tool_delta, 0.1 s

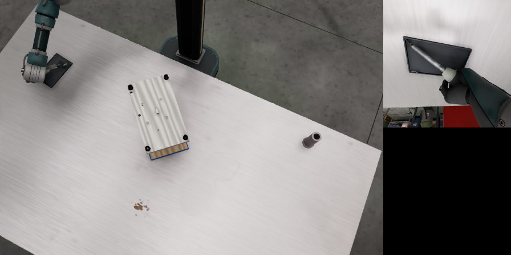R -693 1264 701, -54 27 80, -5 93 -35, 0, tips 35 64 102, 20 38 67, 5 37 67, -9 33 62, -22 32 59. Base. Camera 1310, 1 95 31, 100 -1 0

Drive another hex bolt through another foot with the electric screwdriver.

R501498499500499501500t500501499i500507491m500508493r498509495l500510489 B500500500
